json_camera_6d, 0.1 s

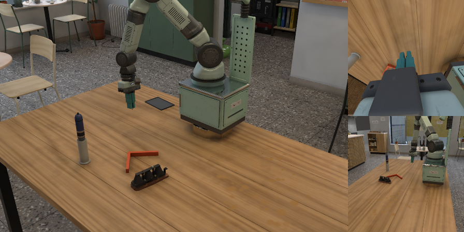R -201 -49 1770, 6 95 32, 72 -26 65, 6. Camera 883, -1 -89 -45
{"arm": {"position": [-0.201, -0.049, 1.770], "rotation": [-0.694, -0.190, 0.695, 0.718, -0.261, 0.646], "gripper": 0.006}}

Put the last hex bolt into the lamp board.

{"arm": {"position": [-0.205, -0.024, 1.719], "rotation": [-0.667, -0.095, 0.739, 0.734, -0.252, 0.630], "gripper": 0.000}}
